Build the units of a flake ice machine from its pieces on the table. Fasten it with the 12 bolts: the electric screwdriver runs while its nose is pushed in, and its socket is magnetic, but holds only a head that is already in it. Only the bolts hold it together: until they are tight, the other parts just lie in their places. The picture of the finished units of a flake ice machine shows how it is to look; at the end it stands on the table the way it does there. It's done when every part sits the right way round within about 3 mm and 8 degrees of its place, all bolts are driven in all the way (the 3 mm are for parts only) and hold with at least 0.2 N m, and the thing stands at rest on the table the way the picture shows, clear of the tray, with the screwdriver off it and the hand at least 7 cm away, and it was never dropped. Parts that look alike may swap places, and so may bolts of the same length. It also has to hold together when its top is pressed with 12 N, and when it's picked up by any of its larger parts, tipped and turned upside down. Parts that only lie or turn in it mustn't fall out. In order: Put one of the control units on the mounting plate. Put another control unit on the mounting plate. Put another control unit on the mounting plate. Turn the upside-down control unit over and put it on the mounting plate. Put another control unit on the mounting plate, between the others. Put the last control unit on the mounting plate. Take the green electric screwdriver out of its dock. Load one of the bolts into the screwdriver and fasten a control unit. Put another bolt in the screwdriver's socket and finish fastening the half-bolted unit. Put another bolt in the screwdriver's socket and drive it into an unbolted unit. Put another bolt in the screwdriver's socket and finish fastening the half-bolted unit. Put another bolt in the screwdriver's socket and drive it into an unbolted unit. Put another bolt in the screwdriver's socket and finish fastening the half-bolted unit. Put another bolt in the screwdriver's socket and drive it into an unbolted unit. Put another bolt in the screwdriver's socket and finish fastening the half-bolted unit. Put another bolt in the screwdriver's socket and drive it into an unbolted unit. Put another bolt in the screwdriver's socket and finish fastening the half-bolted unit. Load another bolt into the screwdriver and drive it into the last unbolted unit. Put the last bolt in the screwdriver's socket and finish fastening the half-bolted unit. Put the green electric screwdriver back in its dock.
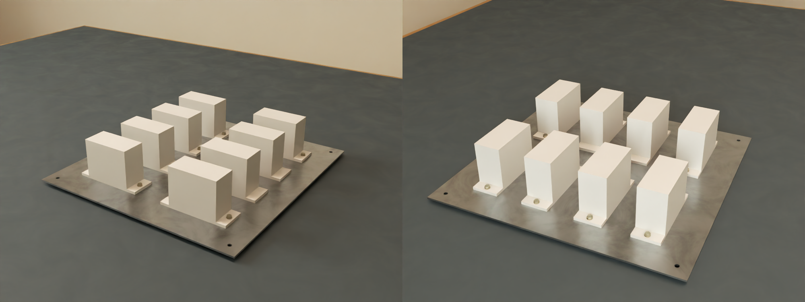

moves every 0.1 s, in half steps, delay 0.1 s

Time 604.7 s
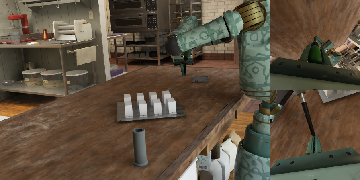C515 R566605709497570429400498502002e635550728 L565569684499581558452448571034e538543587

L502502502
L500502502
L500502502
L502496498
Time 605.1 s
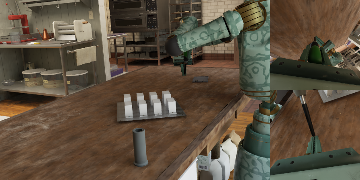C515 R566605709497571429400498503002e635550728 L565570684499581558452449571034e539544587

R500496498
hold
R502498500
hold
